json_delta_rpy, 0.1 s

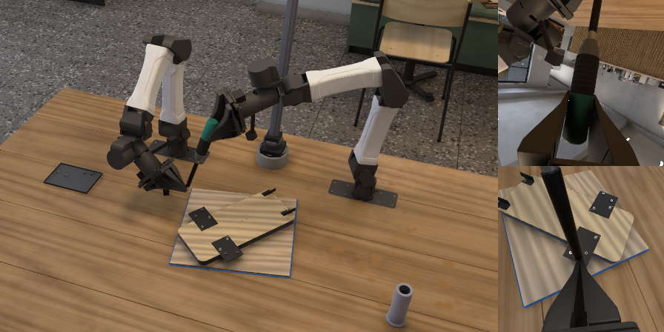R 316 -161 103, 22 75 -63, 97 -10 23, 1. L 283 -94 275, 66 -72 -23, 72 69 -9, 30. Camera 1355 363 1150, -73 -24 -64, -32 95 1

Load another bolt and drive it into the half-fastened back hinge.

{"right": {"grip": 0.00}, "left": {"position": {"x": 0.4, "y": -0.7, "z": -2.1}, "rotation": {"roll": 0.3, "pitch": 0.1, "yaw": 0.0}, "grip": 0.26}}
